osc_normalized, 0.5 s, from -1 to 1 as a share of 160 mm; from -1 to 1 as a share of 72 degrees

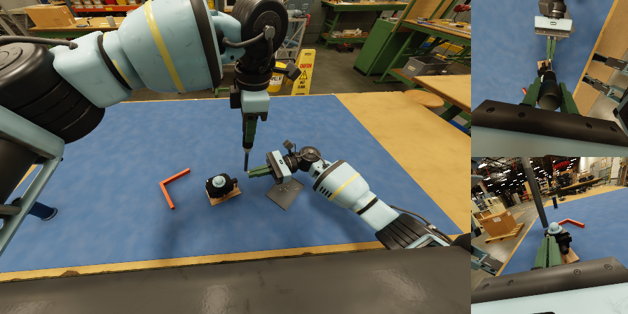R 479 -82 885, -14 98 -12, 99 14 -2, 2. L 476 -60 1080, 0 0 -100, -100 0 0, 35. Base. Head -4 50. Camera 175 -6 1342, 64 -5 -77, -7 -100 0

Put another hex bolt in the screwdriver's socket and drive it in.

[-0.007, 0.061, 0.002, 0.005, -0.009, 0.000, 1.00, 0.000, 0.000, 0.000, 0.000, 0.000, 0.000, 1.00, 0.000, 0.000, 0.000, 0.000, 0.000]
